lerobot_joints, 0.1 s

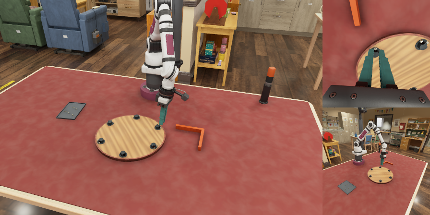R joints -26 34 115 -21 39 122, 331 132 58, 2 -11 -99, 99 -13 3, 12. Camera 1225 368 724, -81 -22 -54, -27 96 1
{"j1.pos": -25.9, "j2.pos": 33.9, "j3.pos": 114.7, "j4.pos": -21.0, "j5.pos": 39.2, "j6.pos": 122.5, "grip.pos": 15}

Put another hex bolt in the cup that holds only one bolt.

{"j1.pos": -21.7, "j2.pos": 33.5, "j3.pos": 108.6, "j4.pos": -17.6, "j5.pos": 51.0, "j6.pos": 112.2, "grip.pos": 15}
